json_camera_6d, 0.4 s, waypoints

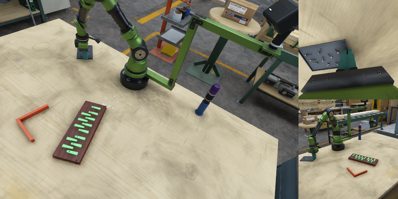R -403 -266 1055, -18 63 75, 22 77 -60, 3. Camera 1460, 18 -64 -74
{"arm": {"position": [-0.403, -0.266, 1.055], "rotation": [0.960, -0.057, 0.274, 0.217, 0.771, -0.599], "gripper": 0.003}}

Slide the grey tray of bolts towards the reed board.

{"arm": {"position": [-0.450, -0.156, 0.952], "rotation": [0.956, -0.067, 0.285, 0.233, 0.762, -0.604], "gripper": 0.000}}
